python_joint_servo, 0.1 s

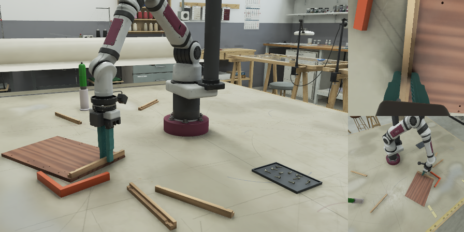R joints -28 44 104 -10 38 -11, 357 191 24, 1 -1 -100, 50 -86 1, 15. Camera 574 1058 379, -43 -87 -26, -90 44 0
arm.servo_j([-0.493, 0.760, 1.813, -0.182, 0.660, -0.190])
arm.gripper.move(0.015)

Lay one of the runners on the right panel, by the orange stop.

arm.servo_j([-0.493, 0.764, 1.815, -0.175, 0.654, -0.192])
arm.gripper.move(0.029)
